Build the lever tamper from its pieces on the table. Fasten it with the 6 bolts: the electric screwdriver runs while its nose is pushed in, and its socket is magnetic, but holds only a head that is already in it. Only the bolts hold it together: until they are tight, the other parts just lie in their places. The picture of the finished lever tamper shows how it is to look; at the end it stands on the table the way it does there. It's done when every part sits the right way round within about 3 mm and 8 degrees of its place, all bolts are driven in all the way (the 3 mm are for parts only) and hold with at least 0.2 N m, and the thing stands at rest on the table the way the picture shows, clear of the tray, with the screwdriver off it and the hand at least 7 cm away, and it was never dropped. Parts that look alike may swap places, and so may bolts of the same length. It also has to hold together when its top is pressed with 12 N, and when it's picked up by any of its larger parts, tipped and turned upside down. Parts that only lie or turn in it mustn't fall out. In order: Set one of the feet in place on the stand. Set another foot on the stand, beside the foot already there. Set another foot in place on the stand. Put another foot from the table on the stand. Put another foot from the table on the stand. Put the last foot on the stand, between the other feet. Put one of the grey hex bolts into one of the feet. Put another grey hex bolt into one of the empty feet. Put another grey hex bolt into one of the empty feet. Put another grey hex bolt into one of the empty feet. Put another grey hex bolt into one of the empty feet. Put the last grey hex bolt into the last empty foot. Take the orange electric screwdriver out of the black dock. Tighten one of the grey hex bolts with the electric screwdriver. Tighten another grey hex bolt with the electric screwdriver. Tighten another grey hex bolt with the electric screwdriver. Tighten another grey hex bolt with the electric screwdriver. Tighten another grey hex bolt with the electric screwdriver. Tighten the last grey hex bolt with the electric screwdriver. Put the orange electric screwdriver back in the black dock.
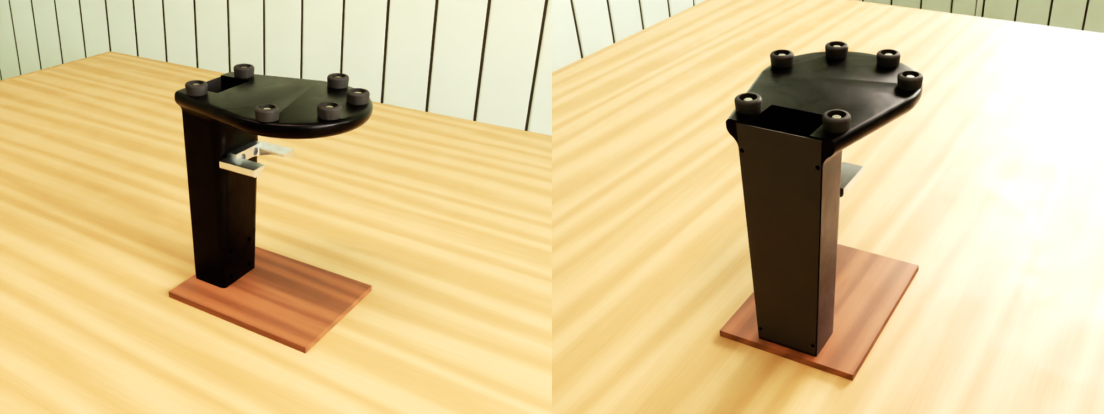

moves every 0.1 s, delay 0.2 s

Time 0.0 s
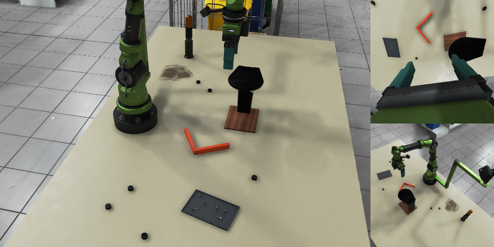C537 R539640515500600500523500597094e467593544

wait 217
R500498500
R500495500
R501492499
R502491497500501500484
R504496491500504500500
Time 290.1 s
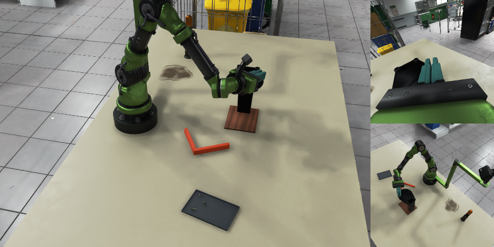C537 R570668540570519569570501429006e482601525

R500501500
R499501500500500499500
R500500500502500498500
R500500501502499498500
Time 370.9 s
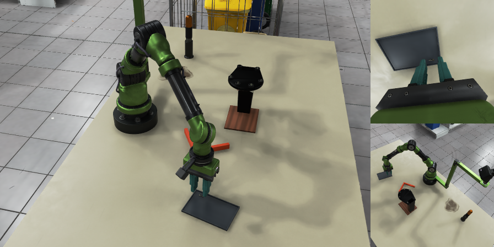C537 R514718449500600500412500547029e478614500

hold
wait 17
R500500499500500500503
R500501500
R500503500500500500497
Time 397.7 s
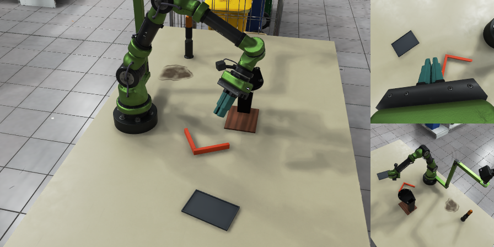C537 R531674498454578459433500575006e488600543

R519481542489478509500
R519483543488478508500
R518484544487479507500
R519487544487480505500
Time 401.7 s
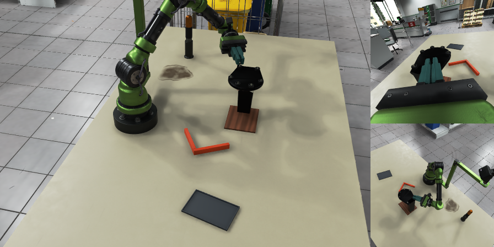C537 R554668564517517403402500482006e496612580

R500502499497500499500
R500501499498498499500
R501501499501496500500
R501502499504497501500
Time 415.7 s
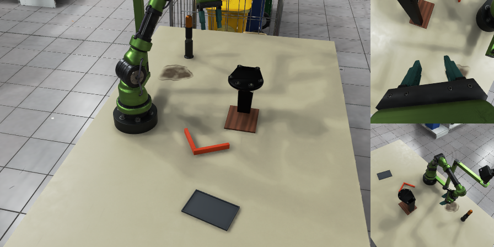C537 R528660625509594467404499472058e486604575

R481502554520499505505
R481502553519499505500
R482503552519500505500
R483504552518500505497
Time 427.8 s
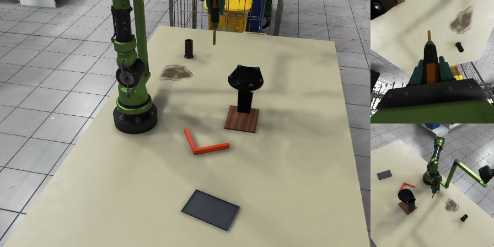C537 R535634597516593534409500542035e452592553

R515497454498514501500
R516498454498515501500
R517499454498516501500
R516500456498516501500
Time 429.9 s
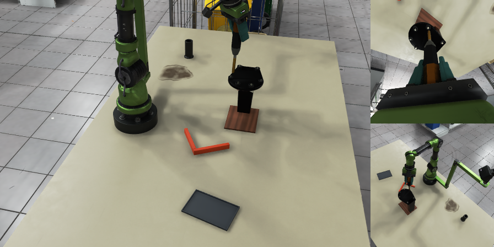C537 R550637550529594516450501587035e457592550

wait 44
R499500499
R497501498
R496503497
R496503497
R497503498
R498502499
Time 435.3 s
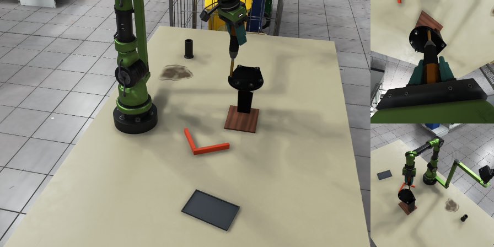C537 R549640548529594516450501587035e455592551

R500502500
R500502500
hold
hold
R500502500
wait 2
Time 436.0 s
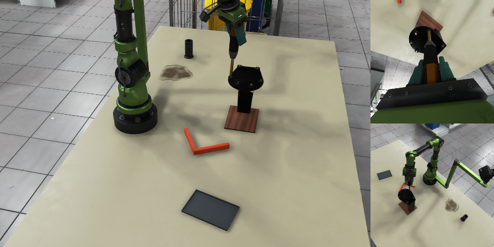C537 R548640549529594516450501587035e455592551

hold
hold
R500503500
hold
R500504500
R500505500
R500505500
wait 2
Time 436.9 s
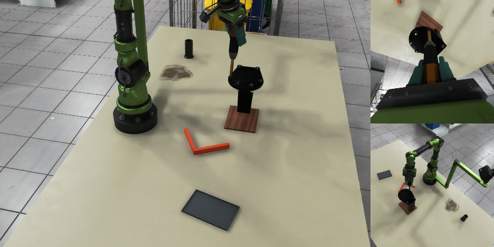C537 R548641549529594516450501587035e455592551

R500503499
R500502499
R500501499
hold
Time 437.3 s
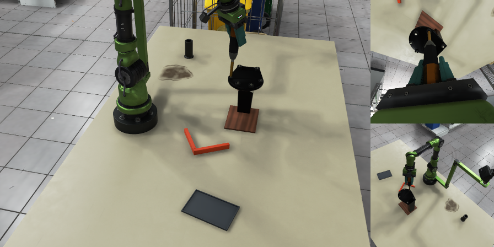C537 R548641549530594516450501587035e455592551

hold
hold
hold
hold
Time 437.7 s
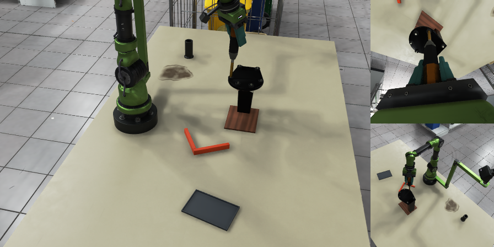C537 R548641548530594517450501587035e455592551

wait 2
R500502499
R500503499500500500500
R499503498501500499500
R498502498501500498500
R498503498501500498500
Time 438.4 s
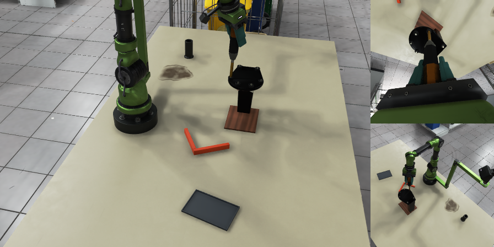C537 R548641548530594517450500587035e454592552

hold
hold
hold
R500503499
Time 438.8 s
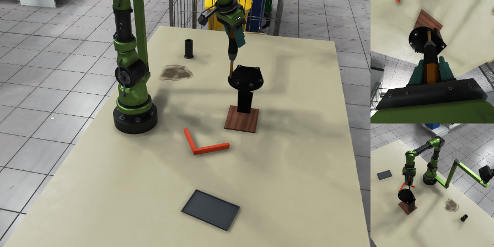C537 R548641548532593518450500587035e453592552

hold
R500503499500500500500
hold
R501503500
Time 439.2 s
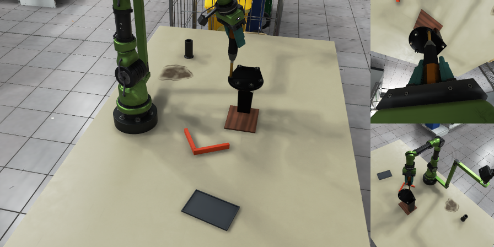C537 R548641548532593519450500586035e453592552

hold
R500503500
hold
R500503500
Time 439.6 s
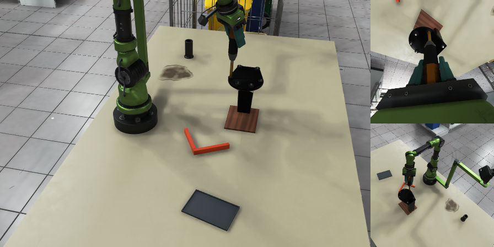C537 R548641548532593519450500586035e453592552

hold
R501504499
hold
R500503499
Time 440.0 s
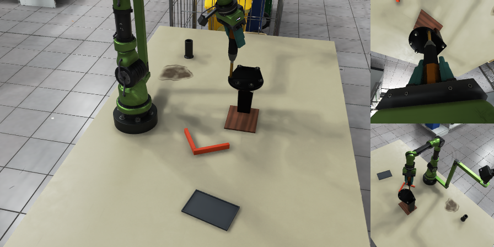C537 R548642548532593519450500586035e453592552

hold
hold
hold
hold
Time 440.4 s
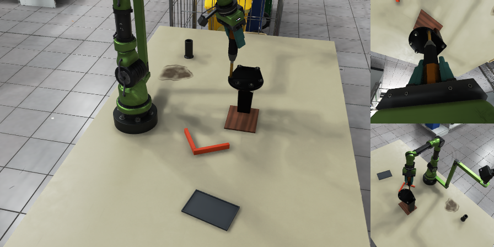C537 R548642548532593519450500586035e453592552

hold
hold
hold
hold
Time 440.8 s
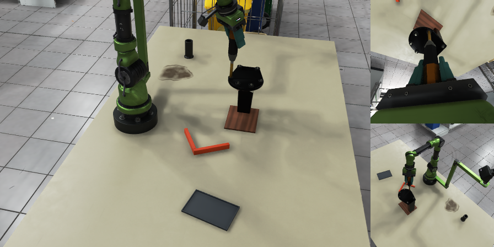C537 R548642548532593519450500586035e453592552

hold
R500503500
hold
R501504500
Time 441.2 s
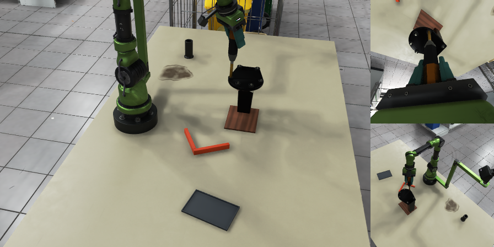C537 R548642548532593519450500586035e453592552

hold
hold
hold
R500503500
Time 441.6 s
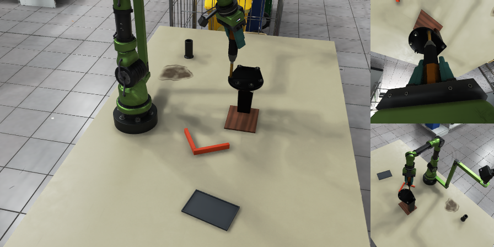C537 R548642548531593519450500586035e453592552

hold
hold
R500503499
hold
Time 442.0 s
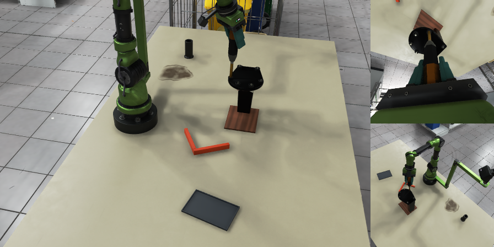C537 R548642548532593518450500586035e453592552

hold
hold
hold
hold
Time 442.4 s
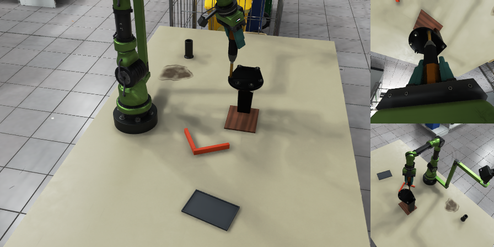C537 R548642548532593519450500586035e453592552

hold
hold
hold
hold
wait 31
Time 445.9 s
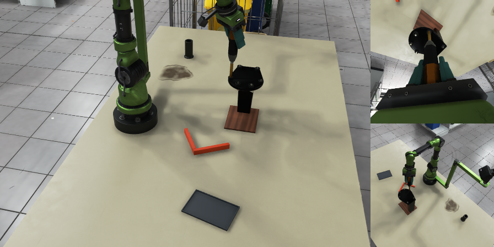C537 R548642548532593519450500586035e453592552

R500501499
R500498499
R500495500
R500491499
R501485499
R506486495499500502500
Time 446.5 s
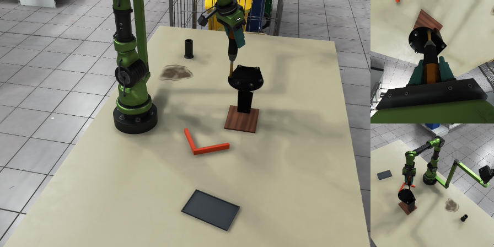C537 R548641548532593519450500586035e453592552

R514491490498500504500
R518497485498500505500
R518501484498500505500
R515503486498500504500
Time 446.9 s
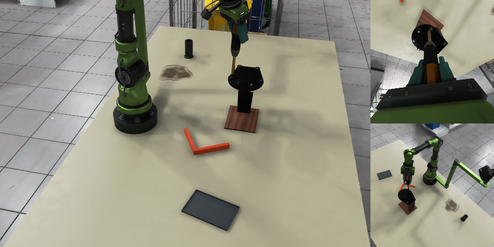C537 R552636544528595517450500586035e461592548

R511502491498500502500
R506500496499500501500
R502499498
hold
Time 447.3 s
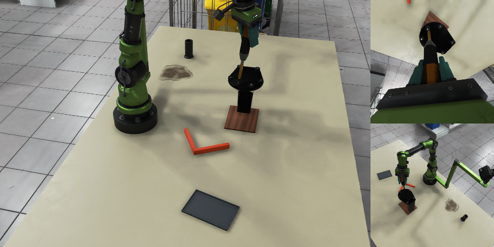C537 R558638539523596514450499587035e469594544

hold
R500499500
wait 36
R499500499
R498501499
R497502499
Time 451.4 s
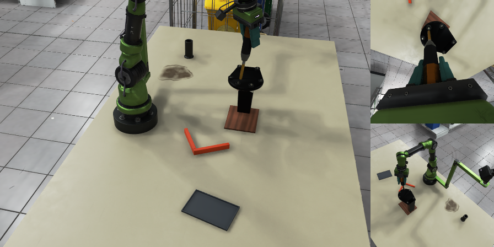C537 R558638539523596514450499586035e469594544

R497502499
R497502499
R497502500
R498502500
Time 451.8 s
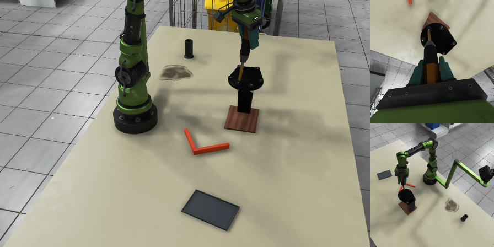C537 R557639539523596514450499586035e467593545

R500502499
R500502499
hold
R500501500
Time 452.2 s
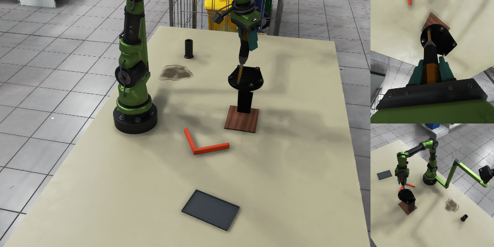C537 R556640539523596514450499586035e467593545

R499501500
R499502499
hold
hold
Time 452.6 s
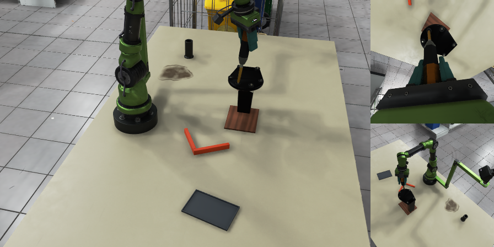C537 R556640539523596514450499586035e466593545

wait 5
R499503500
R499504500
R499505500
hold
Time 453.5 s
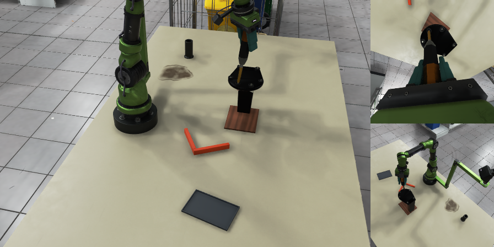C537 R556641539523596514450499587035e466593545

hold
R501502499
hold
R501501499
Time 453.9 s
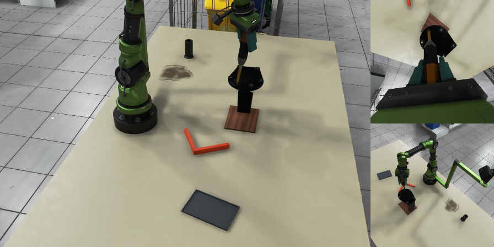C537 R556641539522596515450498587035e467593545

R501500500
R501500500
hold
hold
hold
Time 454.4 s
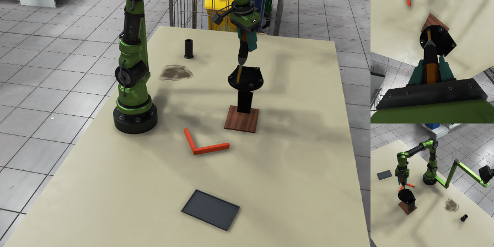C537 R556641539522596514450499587035e467593545

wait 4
R500502499
R500503499
R499503498500500498500
R497503497501500496500
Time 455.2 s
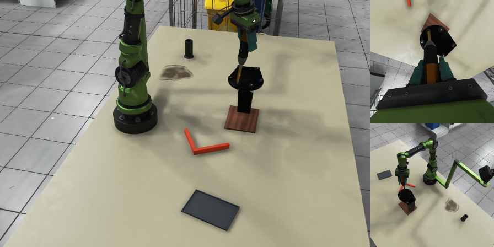C537 R556641539522596514450499587035e467593545

R495502496502500494500
R494502495502500494500
R495503496501500495500
R497503497500500497500
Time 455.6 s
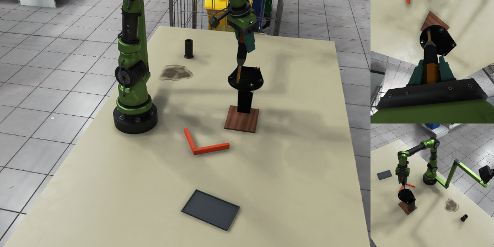C537 R554641538528594518450499587035e462593547

R499503498500500498500
hold
hold
hold
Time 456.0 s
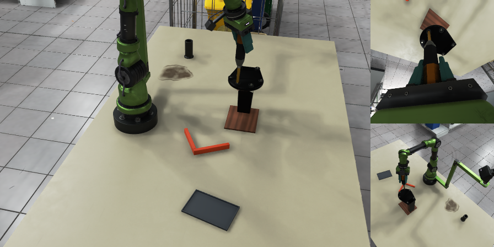C537 R553641537531593519450499587035e460592548

hold
R501504499
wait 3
R501504500
hold
hold
R501505499
hold
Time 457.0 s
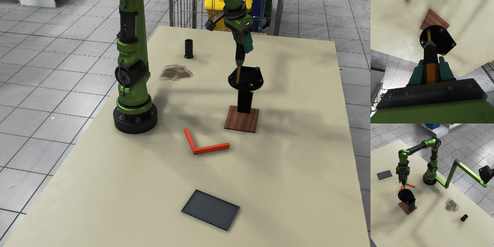C537 R553641537531593519450499587035e460592548

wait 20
R501504500
hold
R500503499
R501502499
hold
hold
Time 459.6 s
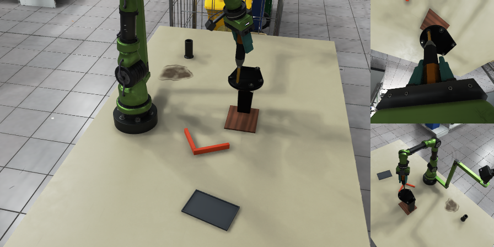C537 R553641537531593519450499587035e460592548

hold
R500502500
hold
R500503499
hold
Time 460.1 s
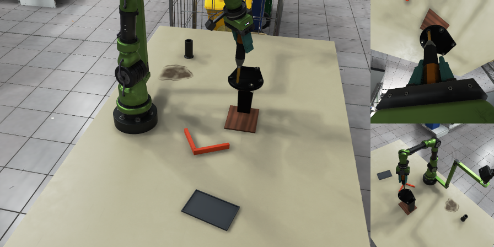C537 R553640537531593519450499587035e460592548

hold
R501503499
hold
hold
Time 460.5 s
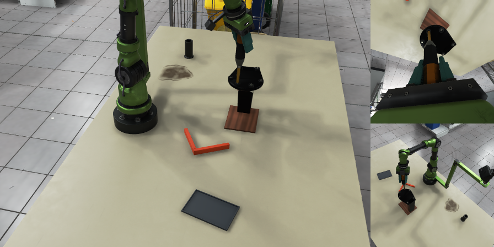C537 R553641537531593519450499587035e460592548

R501503499
hold
hold
R501503500
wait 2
R501504500
hold
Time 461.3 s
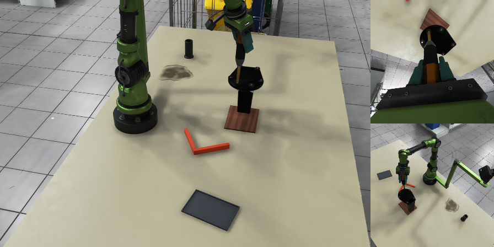C537 R553641537531593519450499587035e460592548

hold
hold
R501504499
hold
hold
hold
R501505499
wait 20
R501504499
R501503499
R501502499
hold
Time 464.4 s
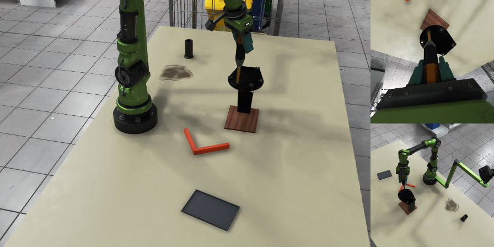C537 R553641537531593519450499587035e460592548

R501502499
R502502500
hold
R501502500
R500502501
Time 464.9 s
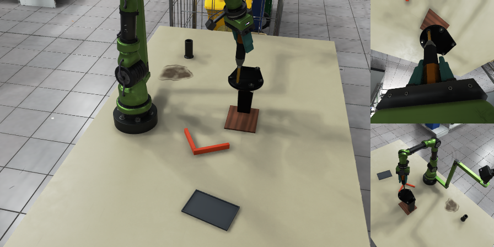C537 R553641537530593519450499587035e461592547

hold
hold
R500502500
hold
R500503499
